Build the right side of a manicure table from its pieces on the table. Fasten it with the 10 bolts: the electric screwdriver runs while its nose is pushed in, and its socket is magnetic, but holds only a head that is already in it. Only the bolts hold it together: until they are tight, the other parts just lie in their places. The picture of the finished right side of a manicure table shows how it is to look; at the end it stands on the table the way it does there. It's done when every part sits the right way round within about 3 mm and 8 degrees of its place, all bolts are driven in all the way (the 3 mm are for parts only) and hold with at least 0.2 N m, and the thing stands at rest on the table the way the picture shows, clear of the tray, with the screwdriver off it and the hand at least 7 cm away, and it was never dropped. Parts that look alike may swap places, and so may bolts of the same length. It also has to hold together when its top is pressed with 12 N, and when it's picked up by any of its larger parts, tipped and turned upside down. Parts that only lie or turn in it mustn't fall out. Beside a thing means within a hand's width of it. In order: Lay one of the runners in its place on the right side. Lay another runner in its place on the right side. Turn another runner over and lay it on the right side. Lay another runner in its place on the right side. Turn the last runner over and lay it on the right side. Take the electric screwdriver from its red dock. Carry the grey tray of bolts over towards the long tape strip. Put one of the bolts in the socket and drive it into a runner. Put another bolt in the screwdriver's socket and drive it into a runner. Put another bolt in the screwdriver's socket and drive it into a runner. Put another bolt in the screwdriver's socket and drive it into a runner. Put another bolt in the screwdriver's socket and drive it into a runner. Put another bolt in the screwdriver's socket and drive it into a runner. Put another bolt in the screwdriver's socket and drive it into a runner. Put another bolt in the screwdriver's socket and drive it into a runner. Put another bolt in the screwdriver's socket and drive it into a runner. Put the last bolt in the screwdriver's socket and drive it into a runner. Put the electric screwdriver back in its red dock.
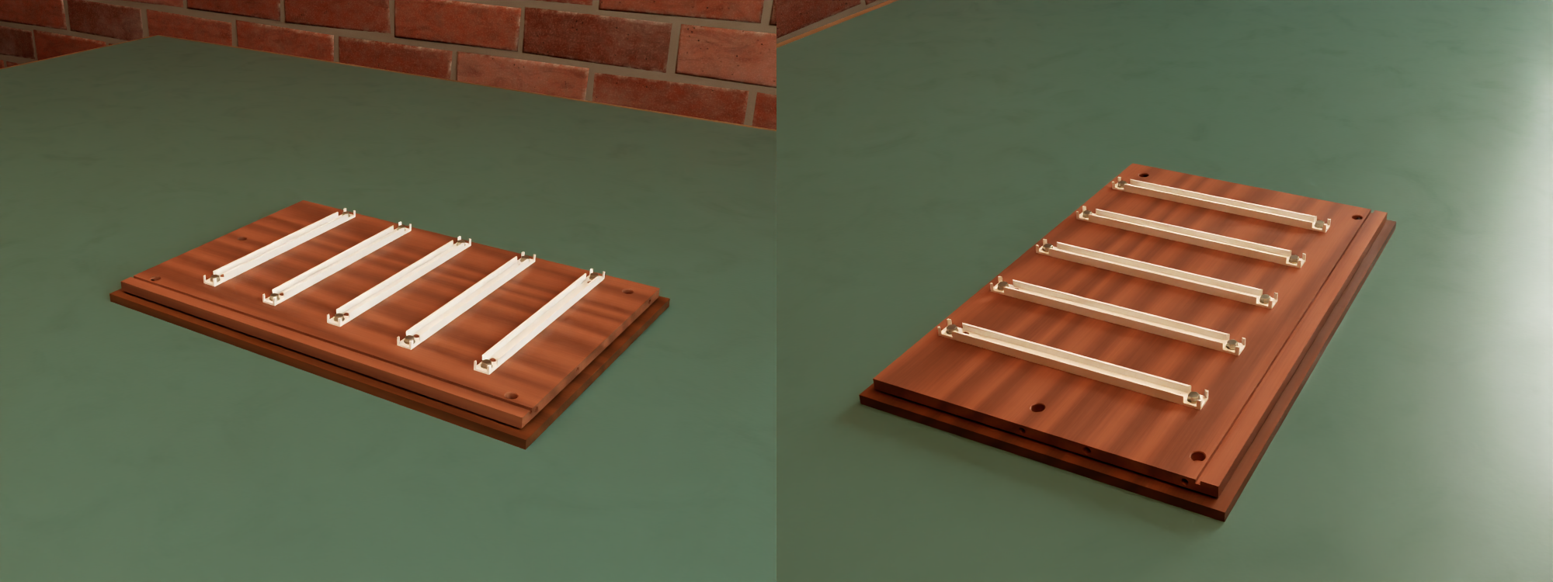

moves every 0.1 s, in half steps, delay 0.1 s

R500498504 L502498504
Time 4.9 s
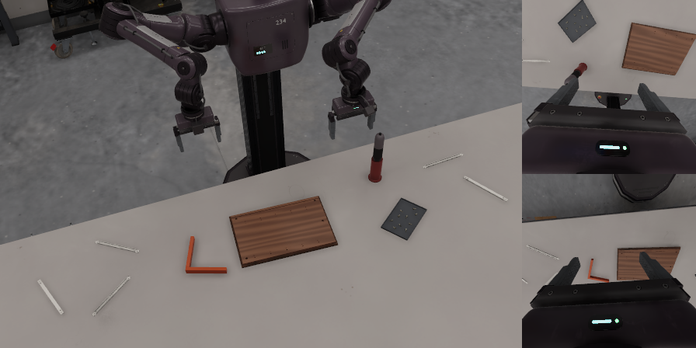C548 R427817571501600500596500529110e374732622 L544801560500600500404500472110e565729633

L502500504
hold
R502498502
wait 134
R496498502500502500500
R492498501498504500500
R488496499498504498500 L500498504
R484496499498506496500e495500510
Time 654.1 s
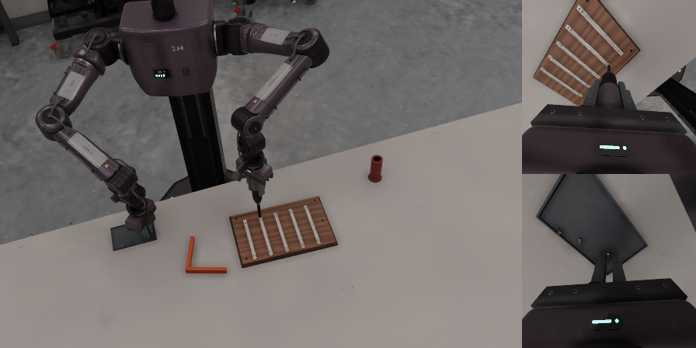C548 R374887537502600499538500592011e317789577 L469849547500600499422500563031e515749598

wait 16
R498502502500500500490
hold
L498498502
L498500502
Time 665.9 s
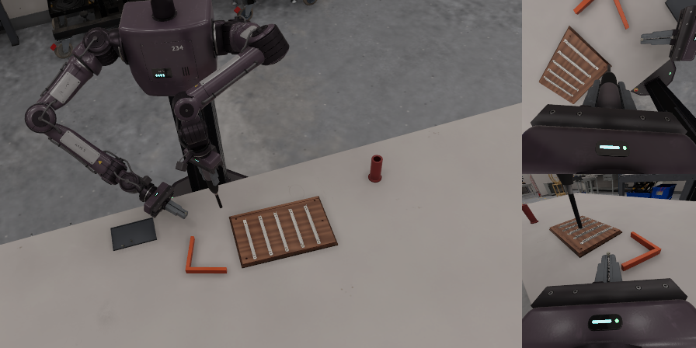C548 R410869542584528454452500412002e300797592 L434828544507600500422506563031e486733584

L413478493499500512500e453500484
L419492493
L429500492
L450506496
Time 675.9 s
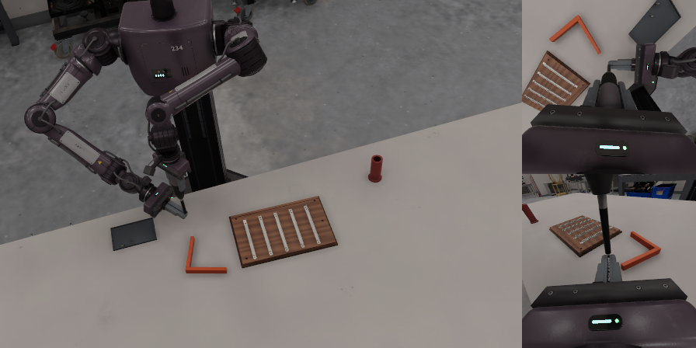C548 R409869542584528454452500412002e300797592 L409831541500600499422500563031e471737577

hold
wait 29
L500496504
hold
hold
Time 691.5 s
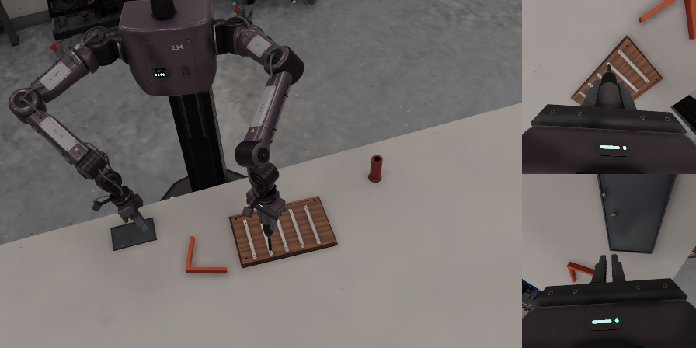C548 R375874534535592481485526595010e296783591 L478846511499600499422500563031e496751581

R473506492529564512500 L498500504
R473504490525566514500e537502467
R473504492523566514500 L500498504
R475504492519564514500
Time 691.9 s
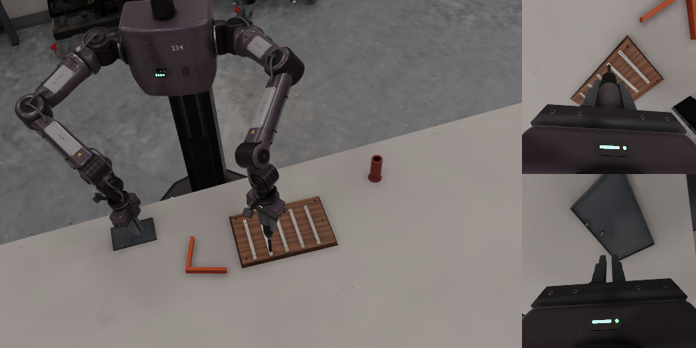C548 R369876532519598489532505595010e302784585 L478847511499600499422500563031e496751581

R477508492517560515500
R479514494513548513500
R484518497507534511500
R490518501503518508500
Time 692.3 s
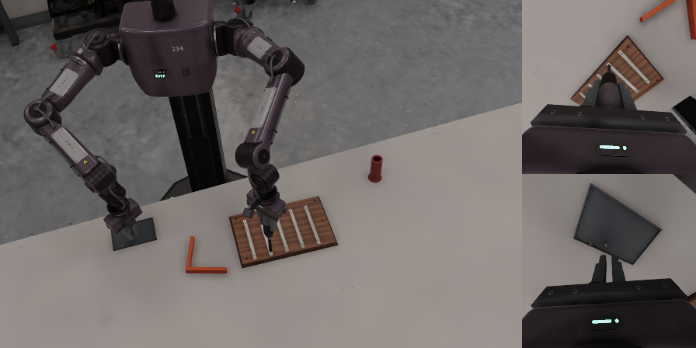C548 R364878529505600497570499572010e310786580 L478847511499600499422500563031e496752581

R496516502500508502500
R498510502500502500500
R498504502
R500500502
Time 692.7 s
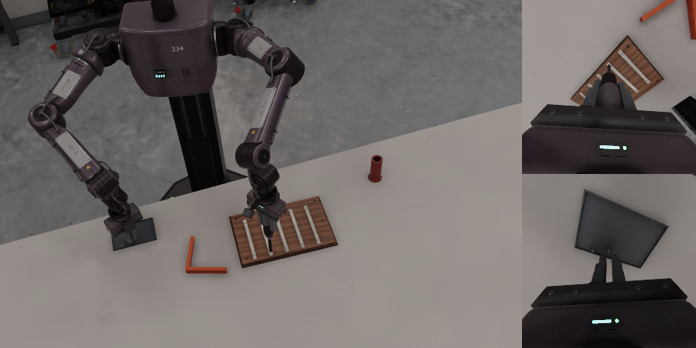C548 R362882529502600498576500565010e312788579 L478847511499600499422500563031e496752581

hold
hold
hold
hold
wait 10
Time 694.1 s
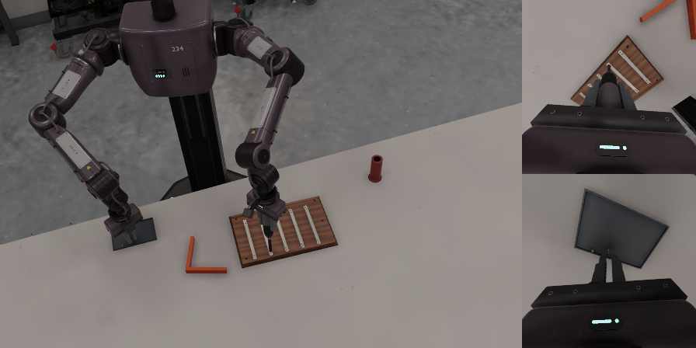C548 R362882529502600498576500565010e312788579 L478847511499600499422500563031e496752581

hold
hold
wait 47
R496500504 L498498502
R495502508 L498502502
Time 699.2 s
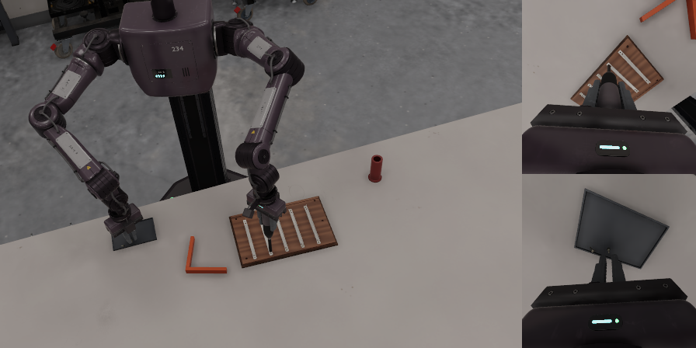C548 R362882529502600498576500565010e312788579 L478847511499600499422500563031e496752581

R493504513 L498504504
R491506513 L498506504
R489510513 L498506502
R493512513 L498502502
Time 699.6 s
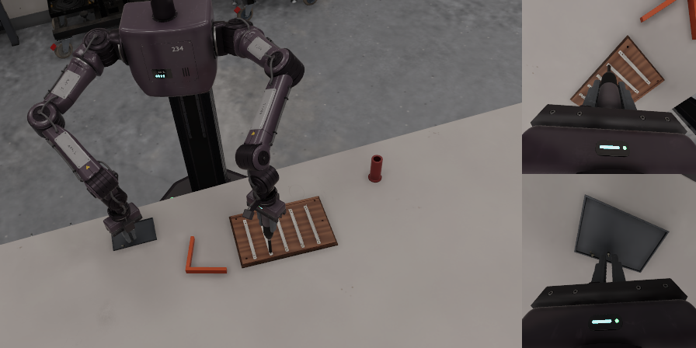C548 R361883531502600498576500565010e310788580 L478848511499600499422500563031e496752581

R497510508 L498500502
R496508504
R498506502
R500504502
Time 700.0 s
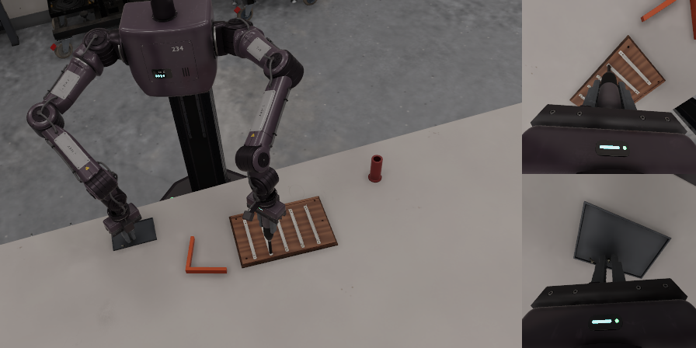C548 R360886532502600498576500565010e310789581 L478849511499600499422500563031e496753581

R500502502
R500502502 L498496504498500500500
hold
hold
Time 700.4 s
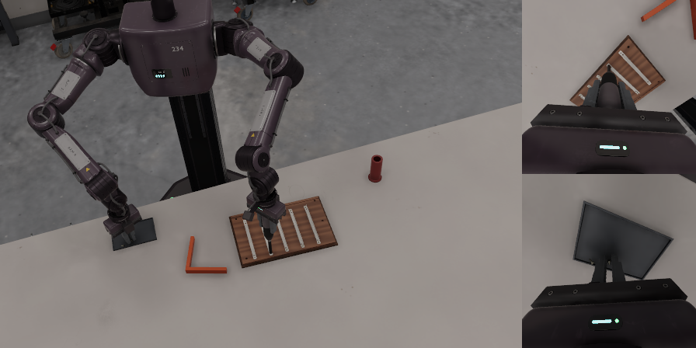C548 R360887532502600498576500565010e310790581 L478849511499600499422500563031e496753581

hold
R500498502500500500497
hold
hold
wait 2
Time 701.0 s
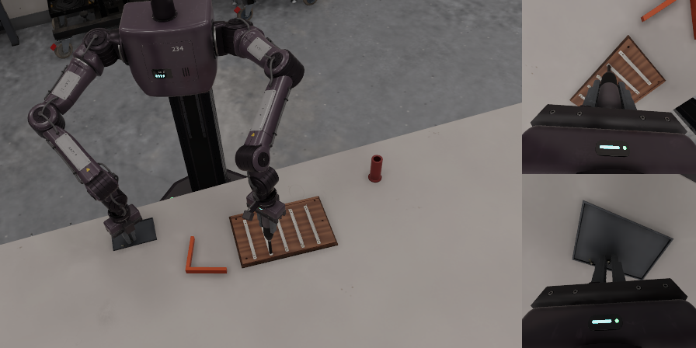C548 R360887532502600498576500565010e310790581 L478849511500600499422500563031e496753581

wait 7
R498498502
R498498504
R499496508
R497494512e498492500
R495494514
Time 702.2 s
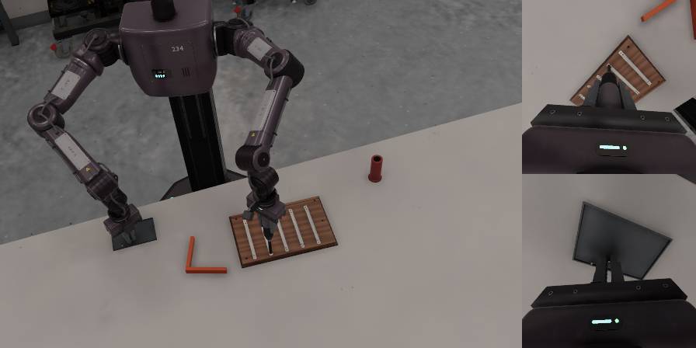C548 R360887533502600498576500565007e310790581 L478849511499600499422500563031e496753581

R493498515
R493500515
R497500510
R498502506
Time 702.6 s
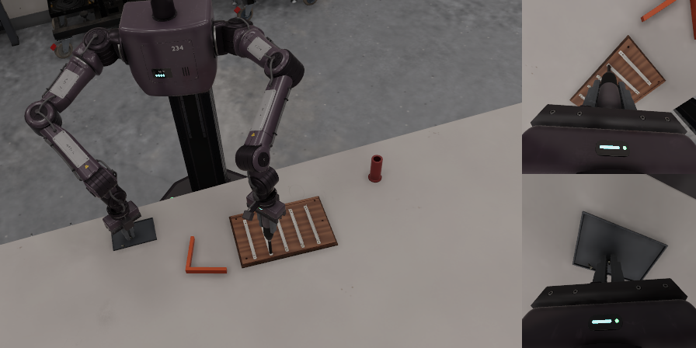C548 R359886535502600498576500565007e307789582 L478849511499600499422500563031e496753581

hold
R498500504500500500504
hold
R500498502
hold
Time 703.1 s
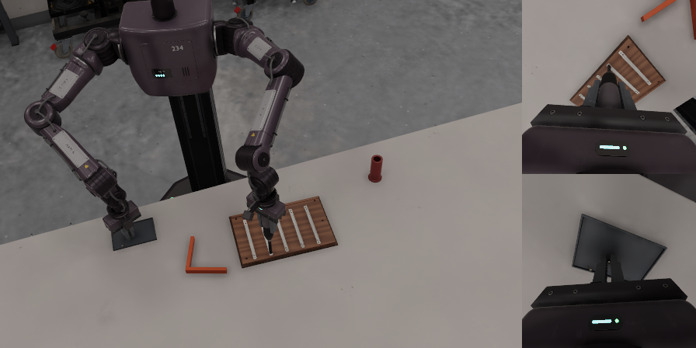C548 R359887536502600498576500565007e307789583 L478849511499600499422500563031e496753581

hold
hold
hold
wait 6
R500498500
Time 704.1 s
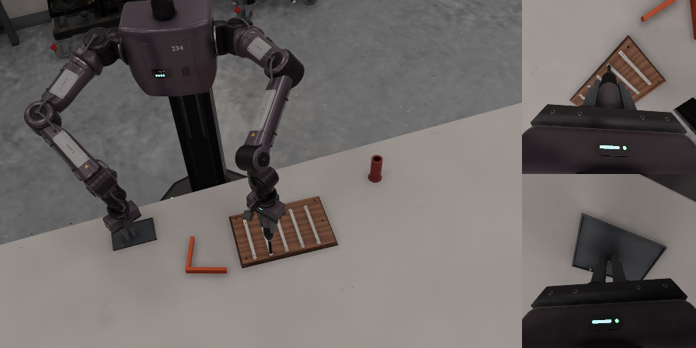C548 R359887536502600498576500565011e307789583 L478849511499600499422500563031e496753581

R504498498
R506498496
R505498494
R507498493
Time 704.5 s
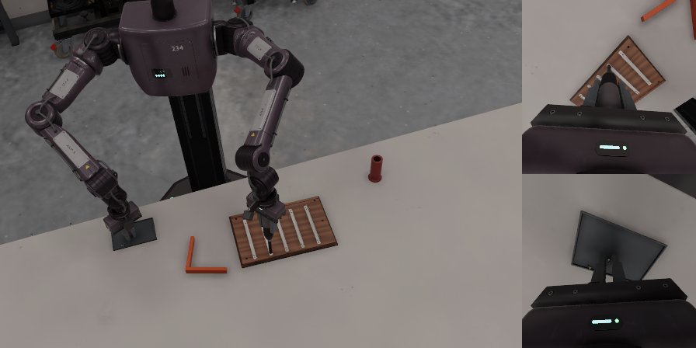C548 R360887535502600498576500565011e308789582 L478849511500600499422500563031e496753581

R507498493
R506498496
R504500498
hold
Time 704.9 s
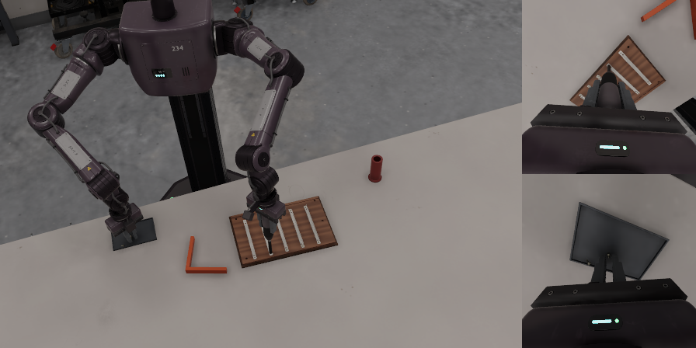C548 R361887533502600498576500565011e310789581 L478849511499600499422500563031e496753581

hold
R498500502
hold
R498500502
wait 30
R498500502500500500490
L498498502
hold
L498500502
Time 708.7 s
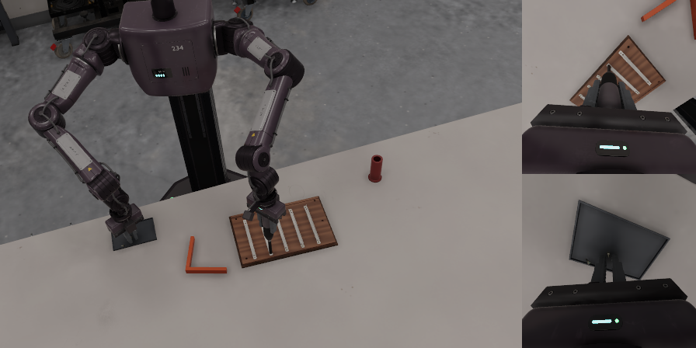C548 R361887533502600498576500565011e311789581 L478849511499600499422500563031e496753581

L498504502
L498506502
L498506502e498520494
L498508502
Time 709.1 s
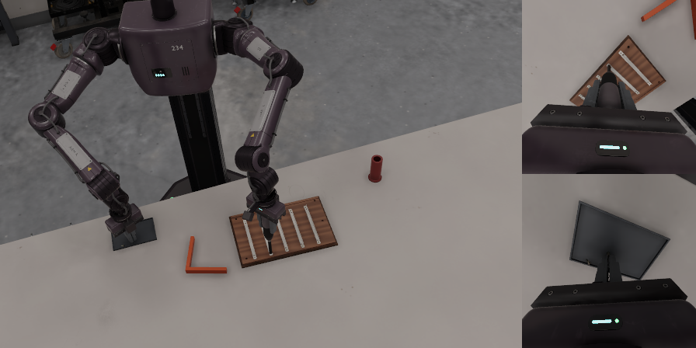C548 R361887533502600498576500565002e311789581 L478850511500600499422501563031e496753580

hold
hold
hold
hold
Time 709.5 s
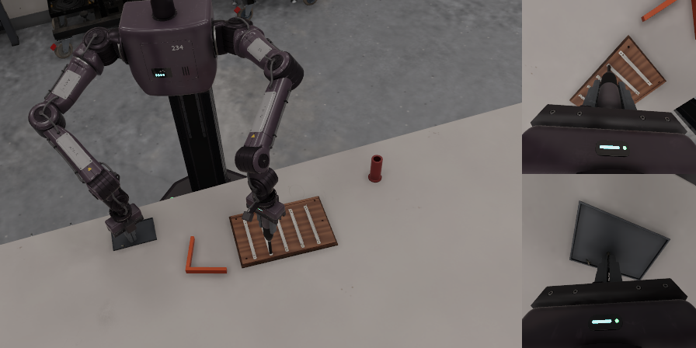C548 R361887533502600498576500565002e311789580 L478850511500600499422501562031e496755580

hold
hold
hold
hold
